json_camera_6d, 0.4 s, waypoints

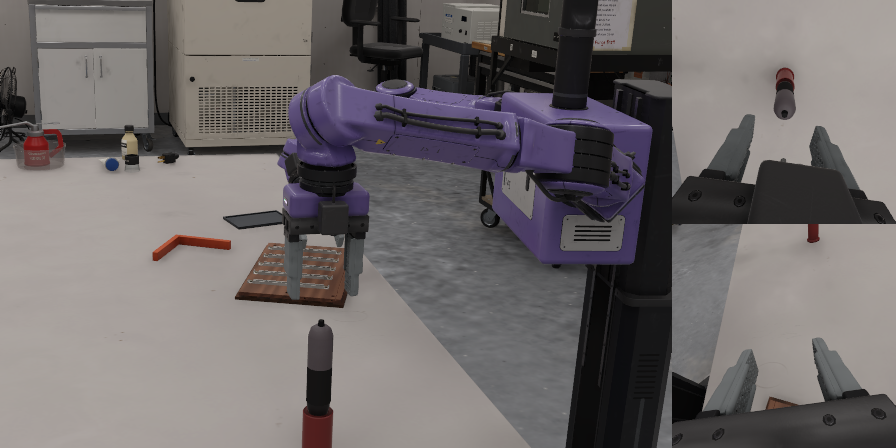R -28 27 1702, 21 75 -62, -96 5 -26, 60. L -16 74 1117, -4 96 29, -97 4 -26, 62. Base. Camera 667, 4 -96 -29
{"right": {"position": [-0.028, 0.027, 1.702], "rotation": [0.169, -0.654, -0.737, -0.963, 0.049, -0.264], "gripper": 0.060}, "left": {"position": [-0.016, 0.074, 1.117], "rotation": [0.255, 0.294, -0.921, -0.966, 0.039, -0.255], "gripper": 0.062}, "base": [0.000, 0.000, 0.000]}

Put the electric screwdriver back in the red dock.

{"right": {"position": [-0.027, 0.027, 1.701], "rotation": [0.169, -0.654, -0.737, -0.963, 0.049, -0.264], "gripper": 0.060}, "left": {"position": [-0.017, 0.073, 1.116], "rotation": [0.256, 0.292, -0.922, -0.966, 0.039, -0.256], "gripper": 0.062}, "base": [0.000, 0.000, 0.000]}
